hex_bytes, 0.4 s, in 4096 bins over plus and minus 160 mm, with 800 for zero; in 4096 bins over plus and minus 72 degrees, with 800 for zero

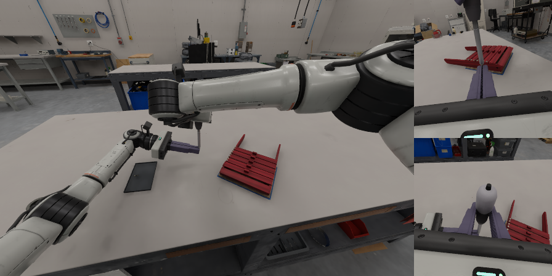R -29 228 453, 17 54 82, 98 1 -20, 29. L -43 372 443, 98 20 -3, -3 0 -100, 2. Base. Camera 458, 0 57 82, 100 0 0

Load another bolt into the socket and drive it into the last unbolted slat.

7C57DF83A800800800D8E800800800800800800FFF800800800
